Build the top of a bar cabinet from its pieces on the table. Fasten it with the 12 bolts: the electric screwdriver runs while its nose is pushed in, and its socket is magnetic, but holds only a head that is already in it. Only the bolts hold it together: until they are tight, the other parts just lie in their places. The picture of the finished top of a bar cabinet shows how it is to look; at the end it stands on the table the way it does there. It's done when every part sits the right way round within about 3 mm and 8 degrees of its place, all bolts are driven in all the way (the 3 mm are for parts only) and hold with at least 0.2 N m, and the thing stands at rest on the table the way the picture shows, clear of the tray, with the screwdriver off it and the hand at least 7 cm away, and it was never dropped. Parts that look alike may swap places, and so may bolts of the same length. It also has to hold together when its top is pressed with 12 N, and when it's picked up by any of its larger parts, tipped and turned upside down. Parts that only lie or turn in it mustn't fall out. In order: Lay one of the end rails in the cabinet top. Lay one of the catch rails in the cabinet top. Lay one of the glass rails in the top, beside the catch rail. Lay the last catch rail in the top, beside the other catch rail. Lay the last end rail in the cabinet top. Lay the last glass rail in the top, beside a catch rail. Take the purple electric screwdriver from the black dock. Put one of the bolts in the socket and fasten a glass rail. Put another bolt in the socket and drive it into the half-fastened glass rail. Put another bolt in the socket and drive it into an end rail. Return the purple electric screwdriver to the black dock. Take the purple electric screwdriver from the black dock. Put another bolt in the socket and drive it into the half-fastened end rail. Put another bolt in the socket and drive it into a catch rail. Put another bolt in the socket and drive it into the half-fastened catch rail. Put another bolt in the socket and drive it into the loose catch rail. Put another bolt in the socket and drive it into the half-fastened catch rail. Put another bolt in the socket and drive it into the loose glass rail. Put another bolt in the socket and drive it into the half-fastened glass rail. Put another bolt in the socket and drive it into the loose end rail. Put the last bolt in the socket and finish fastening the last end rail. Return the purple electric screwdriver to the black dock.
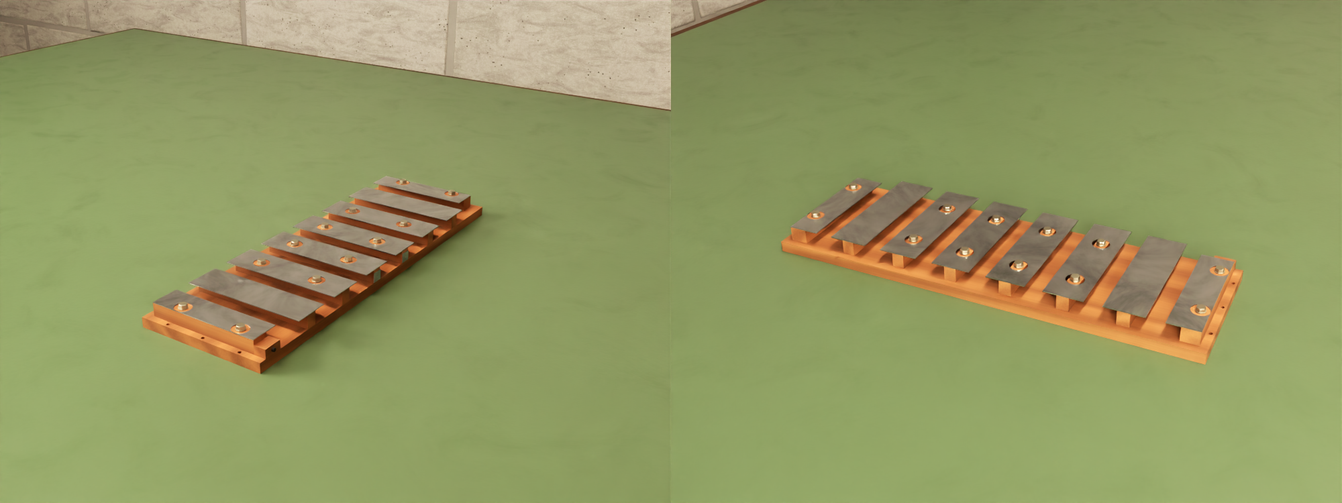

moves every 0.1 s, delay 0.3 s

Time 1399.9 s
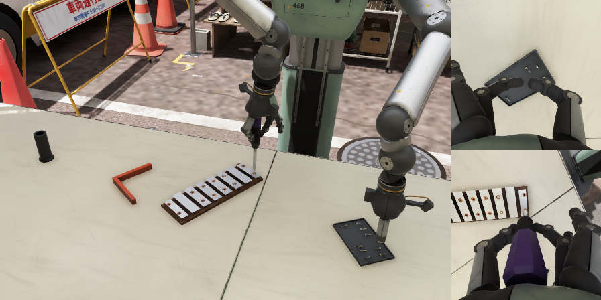C533 R522662512493599513576496565021t500480644i523577645m500518645r477578645e478550541 L597690440506600498461500408006t500512629i523398629m500489631r477399631e627580497

R500502500
R500502501
R500498502
hold
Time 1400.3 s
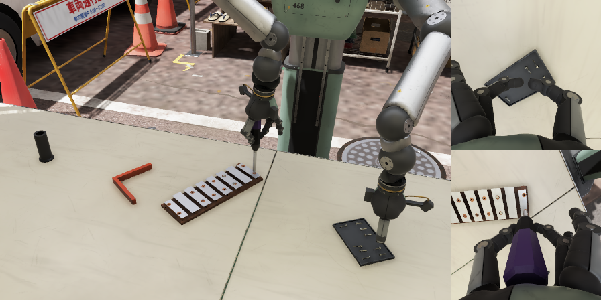C533 R522664512493599513576496565021t500480644i523577645m500518645r477578645e478551541 L597690440506600498461500408006t500512629i523398629m500489631r477399631e627580497

Rm500466482
hold
hold
hold
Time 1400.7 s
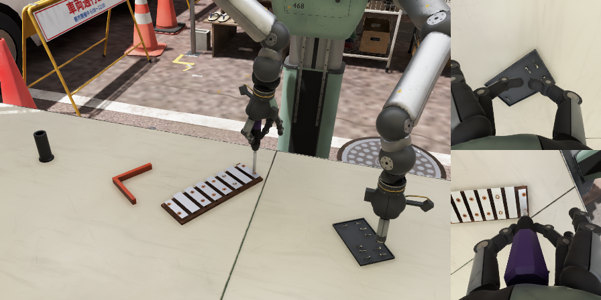C533 R522664512493599513576496565021t500480644i523577645m500519645r477578645e478551541 L597690440506600498461501408006t500512629i523398629m500489631r477399631e627580497

hold
hold
hold
hold
hold
hold
hold
Rt500524489
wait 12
R500500501
R500503501
R500504502
R499504502
R499503502
R499503502
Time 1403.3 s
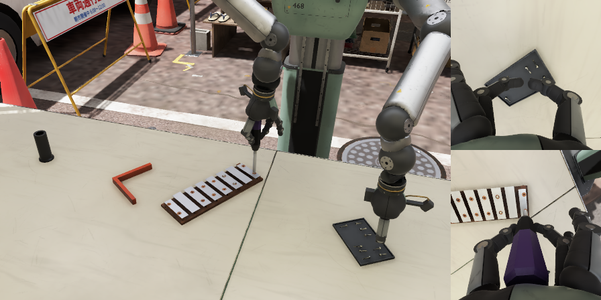C533 R522665512493599513576496565021t500480644i523577645m500519645r477578645e478551541 L597690440506600498461500408006t500512629i523398629m500489631r477399631e627580497

R499504503
hold
hold
Rm500466483
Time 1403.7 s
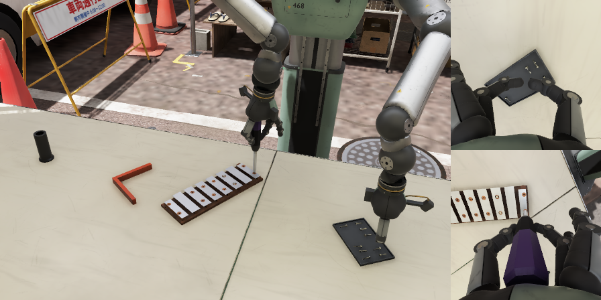C533 R522665512493599513576496565021t500480644i523577645m500519645r477578645e478552541 L597690440506600498461500408006t500512629i523398629m500489631r477399631e627580497

R499504502
hold
hold
hold
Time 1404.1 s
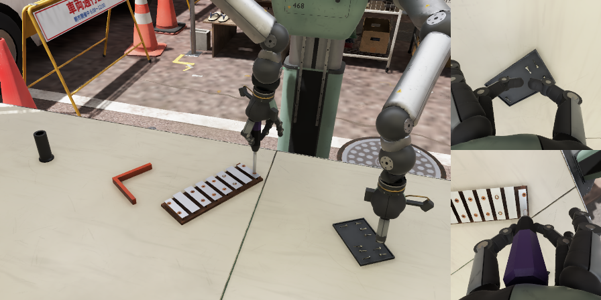C533 R522665513493599513576496565021t500480644i523577645m500519645r477578645e478552541 L597690440506600498461500408006t500512629i523398629m500489631r477399631e627580497

R499504502
hold
hold
hold
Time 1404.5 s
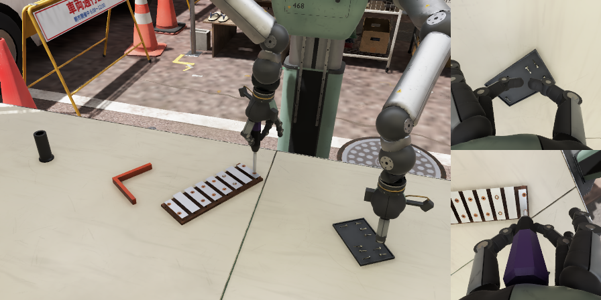C533 R522665513493599513576496565021t500480644i523577645m500519645r477578645e478552541 L597690440506600498461500408006t500512629i523398629m500489631r477399631e627580497

R500504502
hold
R499504502
hold
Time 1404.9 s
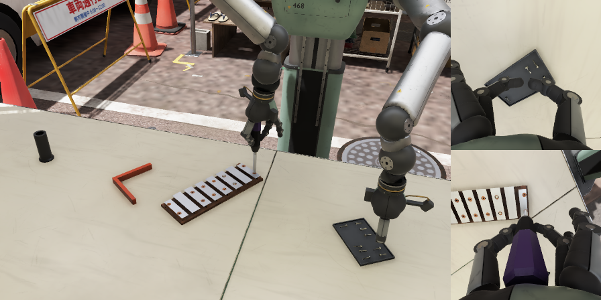C533 R522666513493599513576496565021t500480644i523577645m500519645r477578645e478552540 L597690440506600498461500408006t500512629i523398629m500489631r477399631e627580497

hold
R499504503
hold
hold
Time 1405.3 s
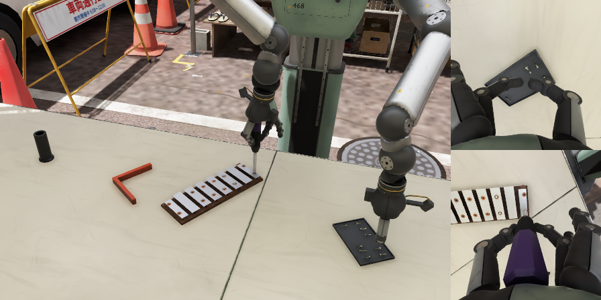C533 R522666512493599513576496565021t500480644i523577645m500519645r477578645e478552540 L597690440506600498461500408006t500512629i523398629m500489631r477399631e627580497

hold
hold
Re476559506
R499504502 Le496502501
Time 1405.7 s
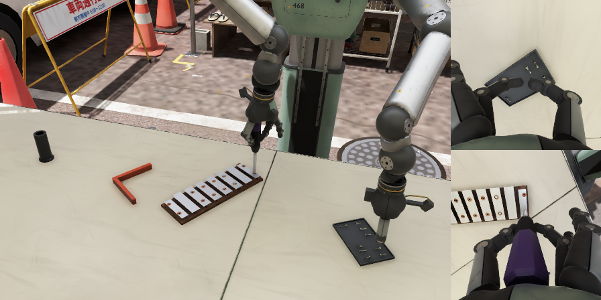C533 R522666513493599513576496565021t500480644i523577645m500519645r477578645e478552540 L597690440506600498461500408006t500512629i523398629m500489631r477399631e627580497

Rt500523489
Rt500522490m500464481
hold
Rm500465482
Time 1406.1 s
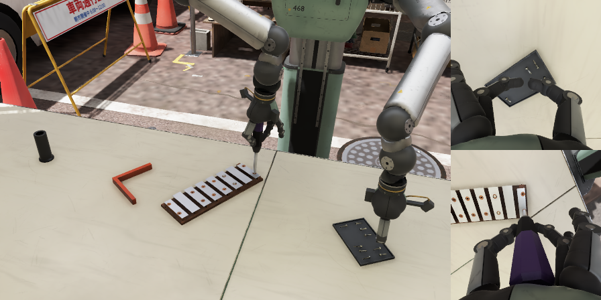C533 R522666512494599513576496565021t500481643i523577645m500519645r477578645e472565542 L597689440506600498461500408006t500512629i523398629m500489631r477399631e627579497

hold
R499504502
hold
R499504502
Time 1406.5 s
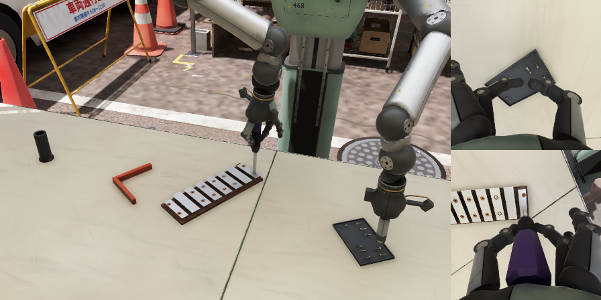C533 R522666513493599513576496565021t500481643i523577645m500519645r477578645e472566542 L597690440506600498461500408006t500512629i523398629m500489631r477399631e627580497

hold
hold
R499504501
hold
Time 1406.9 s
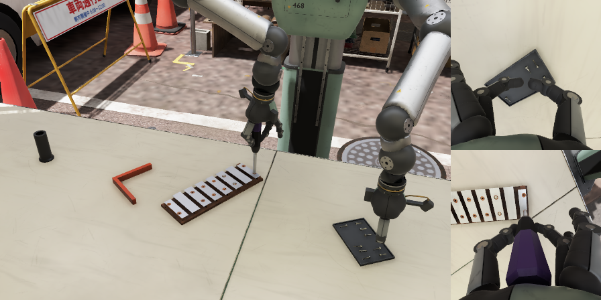C533 R522666513493599513576496565021t500481643i523577645m500519645r477578645e472566542 L597690440506600498461500408006t500512629i523398629m500489631r477399631e627580497

R499504502
hold
R499504502
hold
